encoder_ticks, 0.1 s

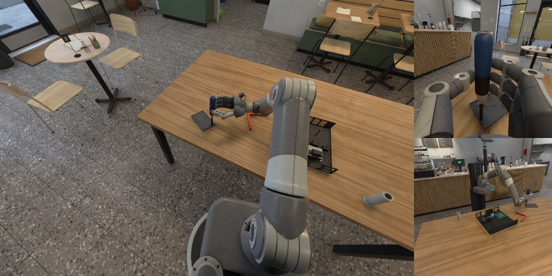R joints 0 62 -1 82 38 119 -95, 624 263 158, -21 98 -3, 98 21 -2, 26, tips 0 -26 176, 30 22 177, 0 23 177, -30 23 178. Torso joints 690. Base. Head 12 56. Camera 10 172 787, 55 12 -83, 21 -98 0
2050,2754,2039,2983,2485,3407,971,26,0,-26,176,30,22,177,0,23,177,-30,23,178,690,0,0,2048,2184,2685

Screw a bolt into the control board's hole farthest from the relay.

2050,2758,2039,2980,2486,3405,970,11,0,-3,167,30,9,173,0,10,173,-30,9,173,690,0,0,2048,2184,2685
